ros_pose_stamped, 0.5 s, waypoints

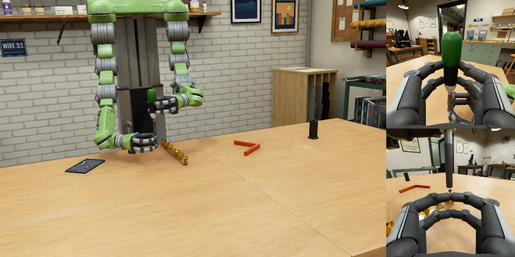R 617 -97 846, 64 77 0, 77 -64 0, 0, tips 18 -6 130, 18 7 130, -18 5 130, -18 -6 130. L 612 -97 995, 47 -88 -1, -88 -47 -1, 22, tips 18 19 145, 18 -19 145, -18 -19 145, -18 19 146. Base. Camera 1921 -415 1242, -91 34 -25, 36 93 -5
right_pose: {position: {x: 0.6169, y: -0.0970, z: 0.8457}, orientation: {x: -0.641, y: -0.300, z: -0.641, w: 0.298}}
right_gripper: {position: 0.0000}
right_thumb: {thumb_x: 0.0183, thumb_y: -0.0064, thumb_z: 0.1298}
right_index: {index_x: 0.0184, index_y: 0.0068, index_z: 0.1296}
right_middle: {middle_x: -0.0184, middle_y: 0.0054, middle_z: 0.1302}
right_ring: {ring_x: -0.0184, ring_y: -0.0056, ring_z: 0.1297}
left_pose: {position: {x: 0.6117, y: -0.0967, z: 0.9952}, orientation: {x: 0.606, y: -0.369, z: 0.606, w: 0.361}}
left_gripper: {position: 0.0220}
left_thumb: {thumb_x: 0.0184, thumb_y: 0.0192, thumb_z: 0.1450}
left_index: {index_x: 0.0184, index_y: -0.0188, index_z: 0.1451}
left_middle: {middle_x: -0.0184, middle_y: -0.0188, middle_z: 0.1453}
left_ring: {ring_x: -0.0184, ring_y: 0.0191, ring_z: 0.1455}
base: {forward: 0.0000, left: 0.0000, turn_left: 0.000}

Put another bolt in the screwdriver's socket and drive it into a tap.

right_pose: {position: {x: 0.6165, y: -0.0968, z: 0.8540}, orientation: {x: -0.641, y: -0.301, z: -0.641, w: 0.297}}
right_gripper: {position: 0.0005}
right_thumb: {thumb_x: 0.0183, thumb_y: -0.0026, thumb_z: 0.1269}
right_index: {index_x: 0.0184, index_y: -0.0002, index_z: 0.1255}
right_middle: {middle_x: -0.0184, middle_y: -0.0027, middle_z: 0.1254}
right_ring: {ring_x: -0.0184, ring_y: 0.0026, ring_z: 0.1250}
left_pose: {position: {x: 0.6120, y: -0.0967, z: 0.9957}, orientation: {x: 0.604, y: -0.371, z: 0.605, w: 0.362}}
left_gripper: {position: 0.0074}
left_thumb: {thumb_x: 0.0187, thumb_y: -0.0103, thumb_z: 0.1305}
left_index: {index_x: 0.0179, index_y: 0.0253, index_z: 0.1156}
left_middle: {middle_x: -0.0194, middle_y: 0.0252, middle_z: 0.1163}
left_ring: {ring_x: -0.0194, ring_y: -0.0249, ring_z: 0.1185}
base: {forward: 0.0004, left: 0.0007, turn_left: 0.000}
